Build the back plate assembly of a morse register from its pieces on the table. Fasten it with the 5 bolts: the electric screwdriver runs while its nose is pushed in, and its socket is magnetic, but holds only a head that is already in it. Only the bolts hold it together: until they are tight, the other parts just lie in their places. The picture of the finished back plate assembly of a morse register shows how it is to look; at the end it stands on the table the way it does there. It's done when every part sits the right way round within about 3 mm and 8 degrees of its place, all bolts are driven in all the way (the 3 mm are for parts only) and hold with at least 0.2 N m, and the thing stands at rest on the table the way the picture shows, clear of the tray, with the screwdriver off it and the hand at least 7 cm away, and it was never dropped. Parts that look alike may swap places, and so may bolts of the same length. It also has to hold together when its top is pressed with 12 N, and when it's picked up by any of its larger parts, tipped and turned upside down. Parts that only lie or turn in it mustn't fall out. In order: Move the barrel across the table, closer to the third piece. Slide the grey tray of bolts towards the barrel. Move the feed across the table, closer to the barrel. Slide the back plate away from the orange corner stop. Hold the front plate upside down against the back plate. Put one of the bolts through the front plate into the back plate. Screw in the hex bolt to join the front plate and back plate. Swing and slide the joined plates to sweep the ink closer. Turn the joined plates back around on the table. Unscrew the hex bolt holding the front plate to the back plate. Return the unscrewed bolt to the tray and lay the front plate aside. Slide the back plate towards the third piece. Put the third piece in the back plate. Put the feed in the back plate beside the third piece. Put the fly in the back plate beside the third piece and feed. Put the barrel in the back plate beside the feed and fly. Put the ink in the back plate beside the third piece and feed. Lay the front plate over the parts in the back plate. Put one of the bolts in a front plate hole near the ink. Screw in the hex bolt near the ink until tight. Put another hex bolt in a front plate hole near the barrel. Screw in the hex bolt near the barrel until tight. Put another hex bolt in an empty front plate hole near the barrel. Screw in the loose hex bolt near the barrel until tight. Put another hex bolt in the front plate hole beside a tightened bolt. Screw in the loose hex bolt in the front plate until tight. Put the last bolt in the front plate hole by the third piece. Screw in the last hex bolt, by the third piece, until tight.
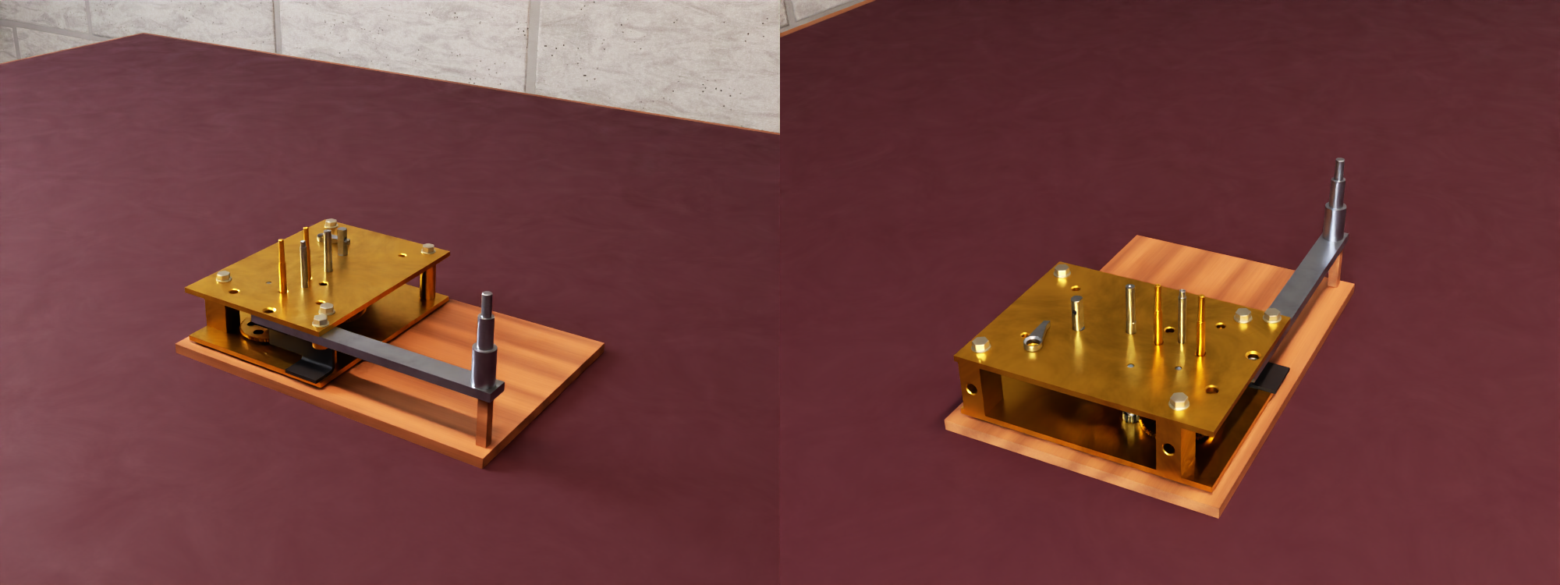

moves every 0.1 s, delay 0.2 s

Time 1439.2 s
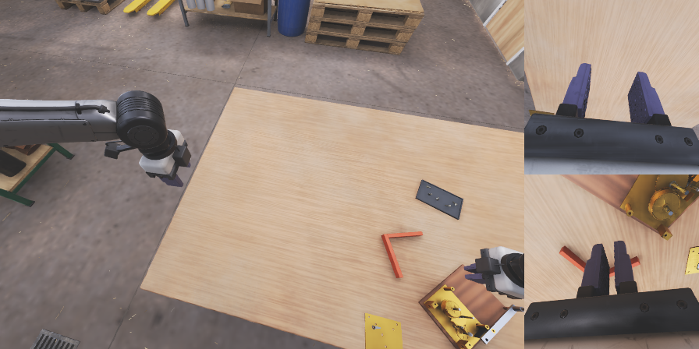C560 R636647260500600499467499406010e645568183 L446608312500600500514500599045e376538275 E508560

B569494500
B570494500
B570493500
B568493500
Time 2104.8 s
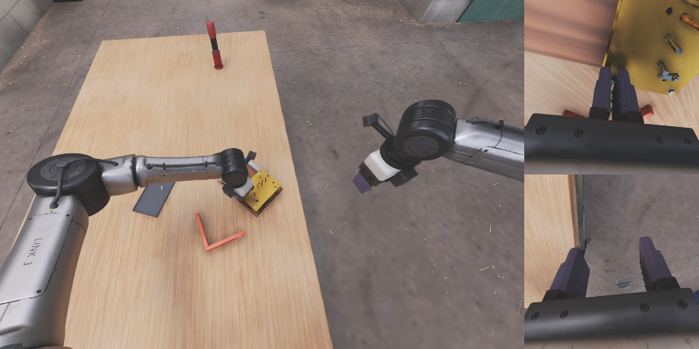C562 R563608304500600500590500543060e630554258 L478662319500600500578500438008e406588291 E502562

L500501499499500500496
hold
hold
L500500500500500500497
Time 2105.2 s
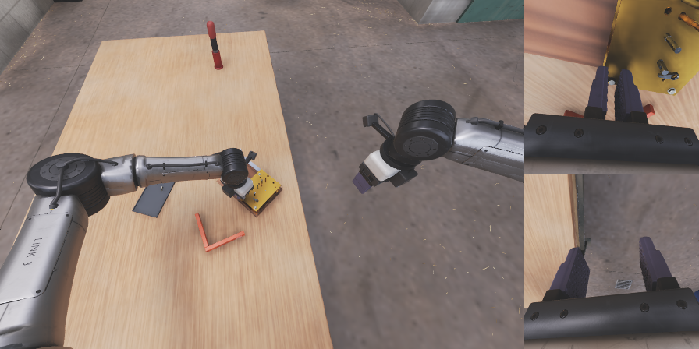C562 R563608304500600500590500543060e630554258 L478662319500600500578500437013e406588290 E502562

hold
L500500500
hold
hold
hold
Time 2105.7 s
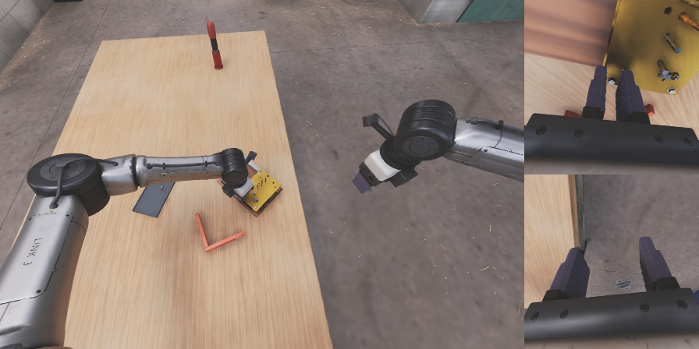C562 R563608304500600500590500543060e630554258 L478662319500600500578500437014e406588290 E502562

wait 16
L500500500500486500500e500499500
L500500500501464500500
L500501500501450500500
L500501500500446500500
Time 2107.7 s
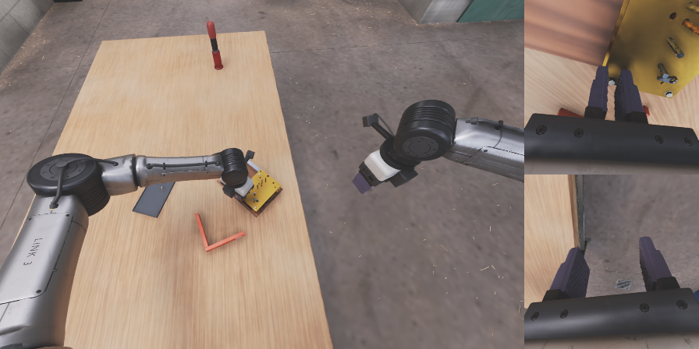C562 R563608304500600500590500543060e630554258 L478662319500600500586500450012e407588290 E502562

L500500500500446500500e498507497
L500500500500446500500
L500500501500445500500
L500500500500445500500
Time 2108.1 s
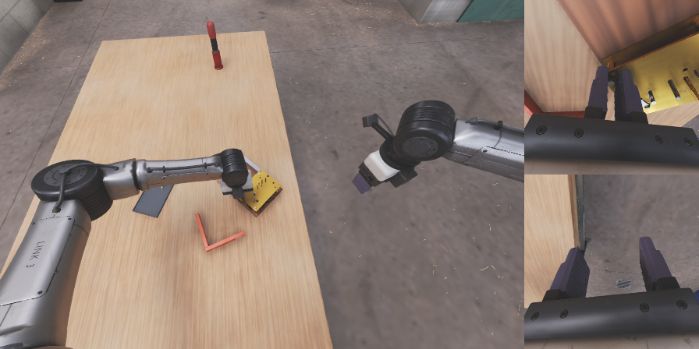C562 R563608304500600500590500543060e630554258 L477662318500600500596500526012e406591289 E502562

L500500499500446500500e498507497
L500500499500446500500
L500500500500446500500
L500500500500446500500
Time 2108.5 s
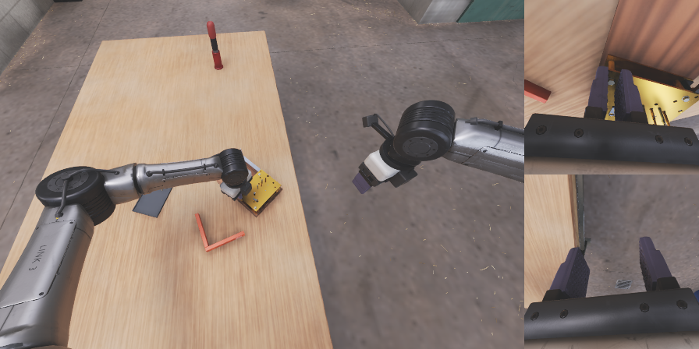C562 R563608304500600500590500543060e630554258 L478662318500600500548500588012e405595288 E502562

L500500500500446500500
L500500500500445500500e500509496
L500500500500445500500
L500500501500446500500
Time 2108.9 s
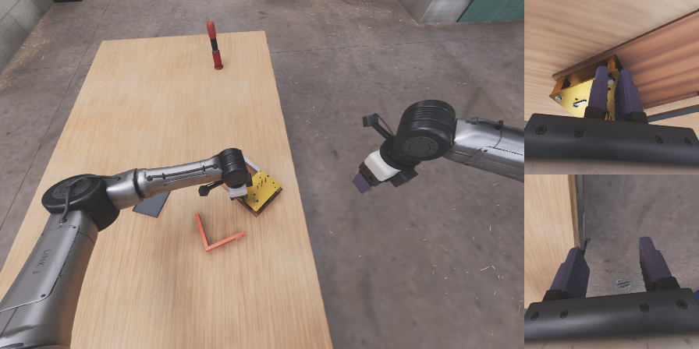C562 R563608304500600500590500543060e630554258 L478662318500600500470500595012e405600286 E502562

L500501500500446500500
L500501500500446500500e501511495
L501501500500446500500
L500500500500446500500
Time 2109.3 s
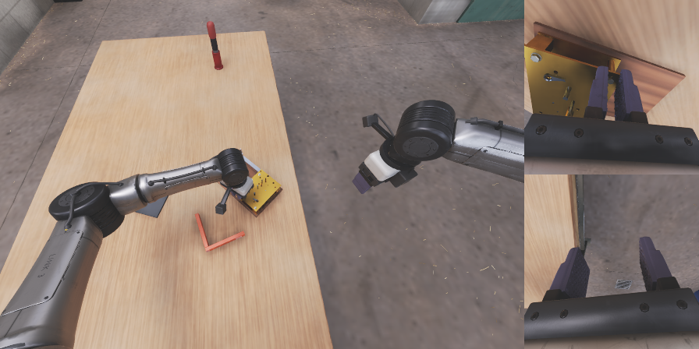C562 R563608304500600500590500543060e630554258 L478662318499600500410500544012e405605283 E502562

L500500499500445500500
L500500499500445500500e502512494
L501500500500446500500
L500500501500446500500
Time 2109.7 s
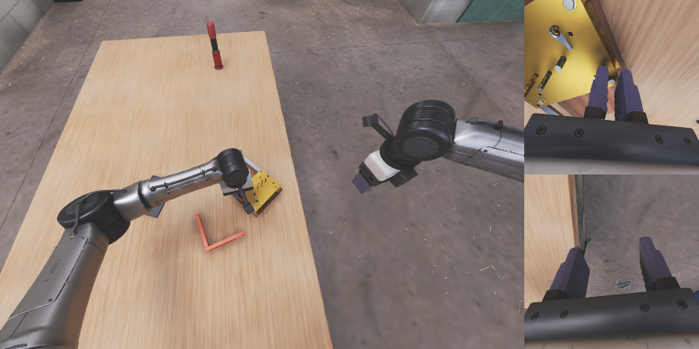C562 R563608304500600500590500543060e630554258 L479662318500600500406500465012e405610281 E502562

L500500500500446500500
L500500499500446500497e504512493
L500500499500460500497
L500500500500481500505
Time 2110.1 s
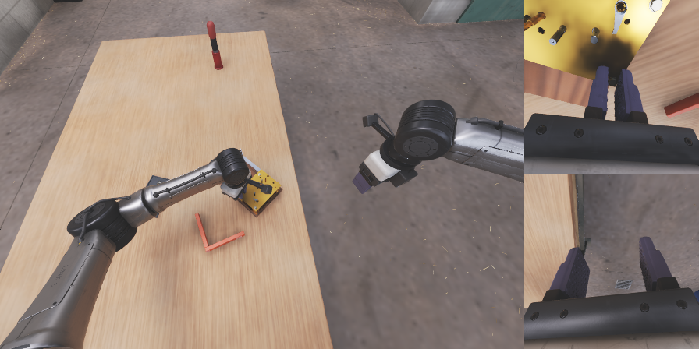C562 R563608304500600500590500543060e630554258 L478662319500600499460500408012e407616278 E502562

hold
L500500500500500500497
hold
hold
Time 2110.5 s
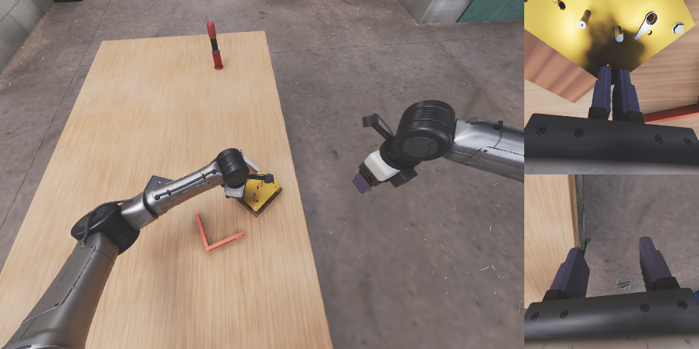C562 R563608304500600500590500543060e630554258 L478662319500600499486499401007e408618276 E502562

L500500501500515500500
L500500501500539500500
L500500501500554500500
L500500501501558500500e495483510
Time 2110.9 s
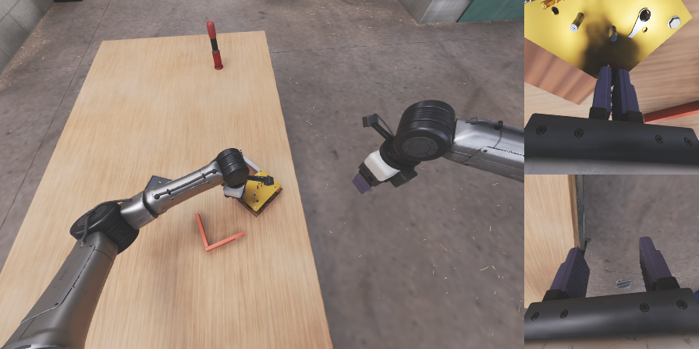C562 R563608304500600500590500543060e630554258 L478662319500600499470499405006e408618277 E502562

L500500501501559500500
L500500501500559500500
L500500501500559500500
L500500501500559500500e498484508
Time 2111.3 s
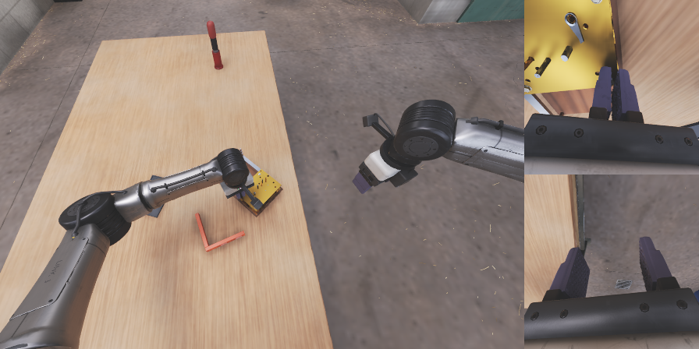C562 R563608304500600500590500543060e630554258 L479662318500600500408500461006e406611280 E502562

L500500501501559500500
L500499501501559500500
L500499500500559500500
L500499500500559500500
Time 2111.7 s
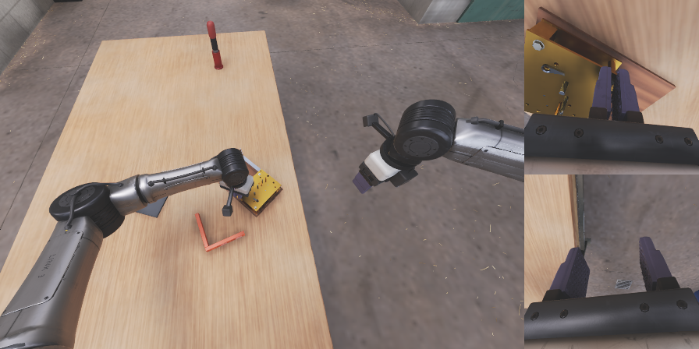C562 R563608304500600500590500543060e630554258 L478662318500600500411500545006e405605283 E502562

L500499501500559500500e500485507
L500499501500559500500
L500500501501558500500
L500500501501559500500
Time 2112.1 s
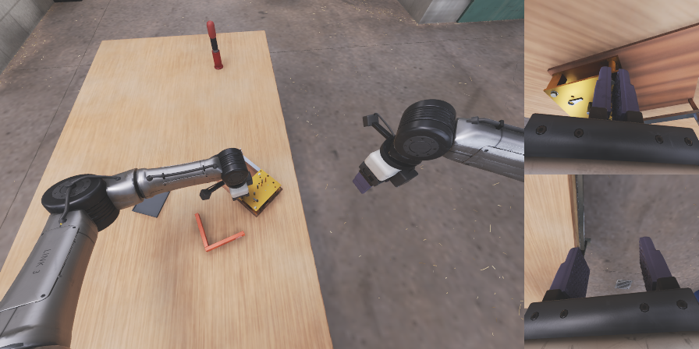C562 R563608304500600500590500543060e630554258 L478662318500600500478500597006e405600286 E502562

L500500501500559500500e502487505
L500500501500559500500
L500500501500559500500
L500500501501559500500
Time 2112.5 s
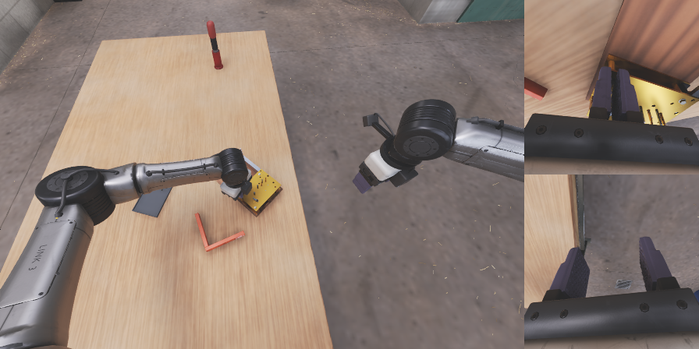C562 R563608304500600500590500543060e630554258 L478662318500600500560500580006e405595288 E502562

L500500501501559500500
L500500501501559500500e502488505
L500500501500559500500
L500500501500558500506
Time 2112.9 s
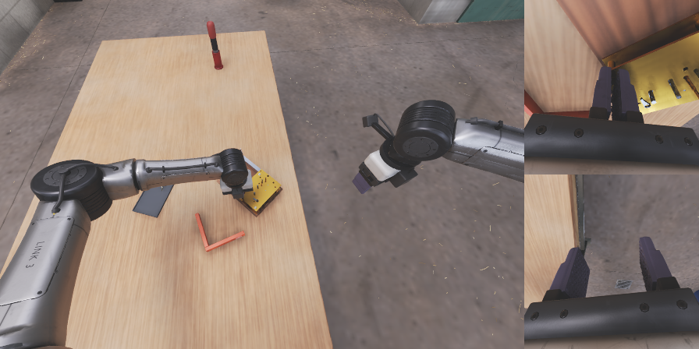C562 R563608304500600500590500543060e630554258 L477662318500600500600500505006e406591289 E502562

L500500501501543500500
L500500501501520500500
L500500501500505500500
hold
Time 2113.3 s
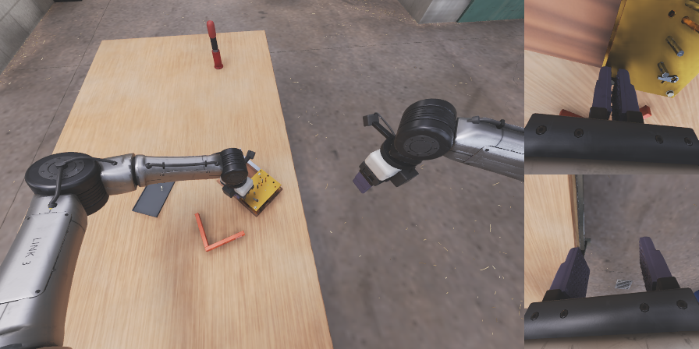C562 R563608304500600500590500543060e630554258 L478662319500600500579500439010e406587291 E502562

hold
hold
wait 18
L500500500500483500500
L500500500500459500500
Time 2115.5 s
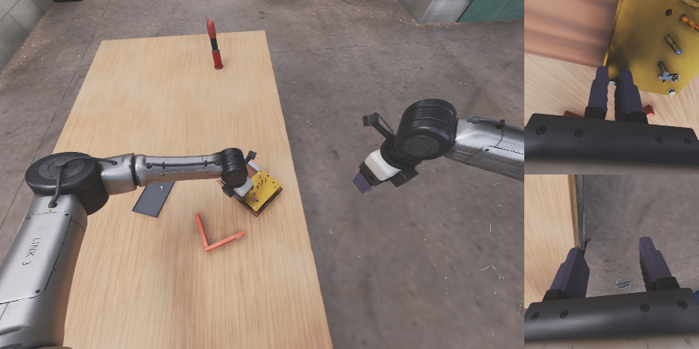C562 R563608304500600500590500543060e630554258 L478662319500600500578500438012e406587291 E502562

L500500500500445500500e499506497
L500501500500442500500
L500500500500441500500
L500501499500441500500
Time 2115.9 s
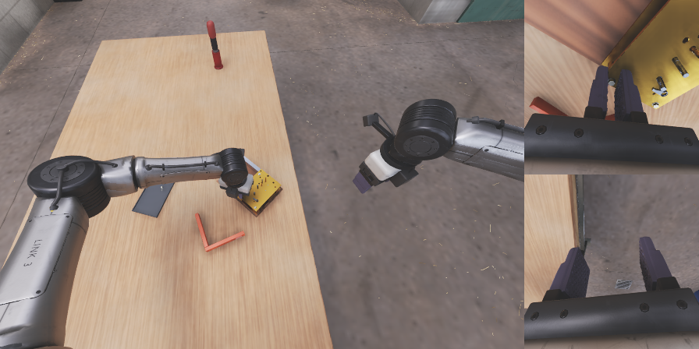C562 R563608304500600500590500543060e630554258 L477662318500600500598500483012e406589290 E502562

L500500499500441500500e499508497
L500500500500441500500
L500499501500441500500
L500500500500441500500
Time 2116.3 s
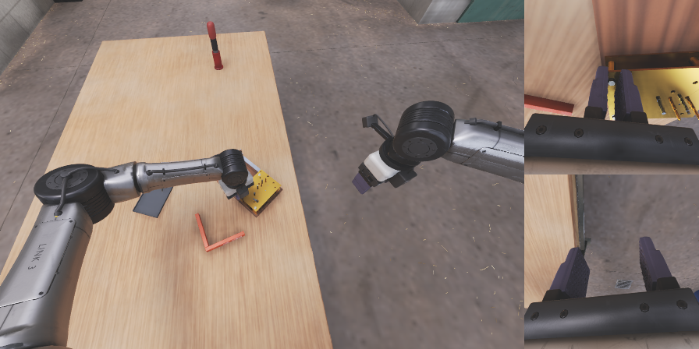C562 R563609304500600500590500543060e630554258 L477663318500600500577500564012e405594288 E502562

L500501499500441500500
L500501499500442500500e500510497
L501500500500442500500
L500499501500441500500
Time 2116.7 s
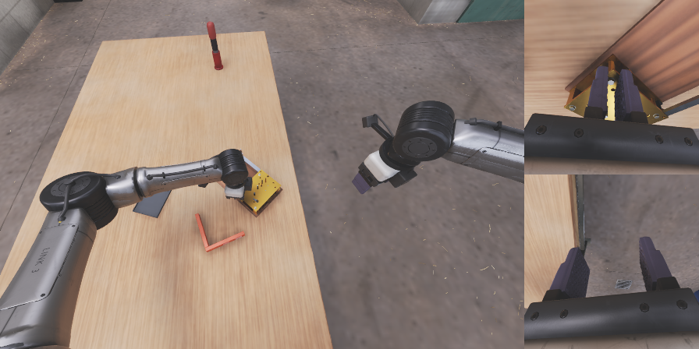C562 R563609304500600500590500543060e630554258 L478663318500600501500499600012e405599286 E502562

L500499501500441500500
L500500500499441500500e501511495
L500500500500441500500
L500501500500441500500
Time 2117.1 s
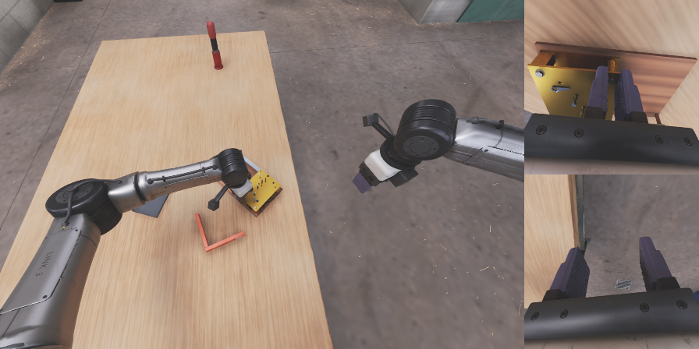C562 R563608304500600500590500543060e630554258 L478662318499600500423499564012e405603284 E502562

L500501500500441500500
L501500500500441500500e502512494
L501500500500442500500
L500500500500442500500
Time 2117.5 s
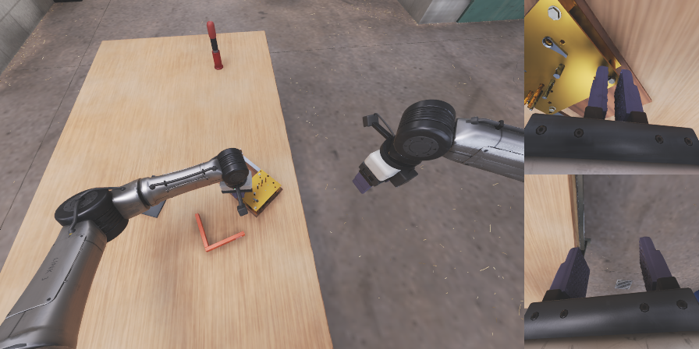C562 R563608304500600500590500543060e630554258 L478662318499600499402499482012e405609281 E502562

L500500500500441500500
L500500499500441500497e504514492
L500500499500459500505
L500500500500482500500
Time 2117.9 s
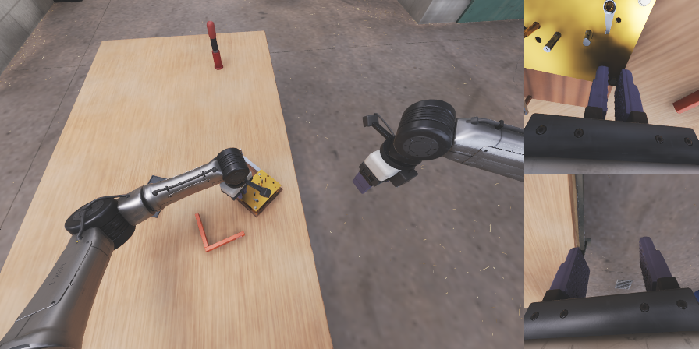C562 R563608304500600500590500543060e630554258 L478662319500600499450499413012e407615278 E502562

hold
L500500500500500500505
L500500501500500500505
L500500501501501500500
